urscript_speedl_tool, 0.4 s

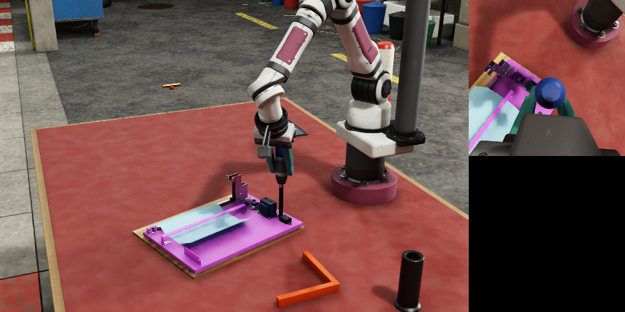R 99 544 1228, 17 88 44, 93 0 -37, 29. Camera 1456, -1 38 92, 100 2 0

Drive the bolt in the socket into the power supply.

speedl(in_tool([-0.001, 0.000, 0.002, 0.00, 0.00, 0.00]), a=5)
rq_move(255)
